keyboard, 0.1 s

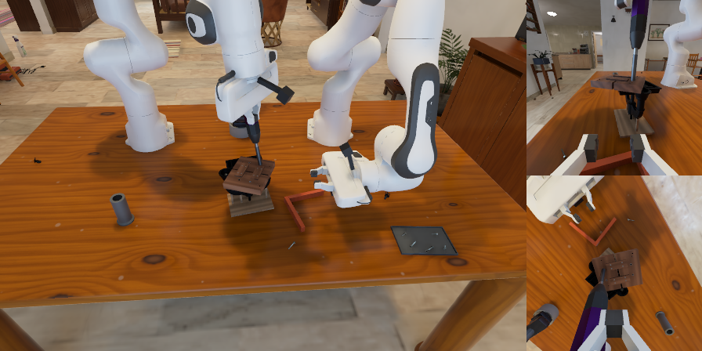R -20 352 654, 13 99 -3, -52 4 -85, 0. L 152 535 650, -100 0 -7, -7 0 100, 34. Camera 669, 1 63 78, 100 -1 0

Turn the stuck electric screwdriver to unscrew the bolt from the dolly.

-
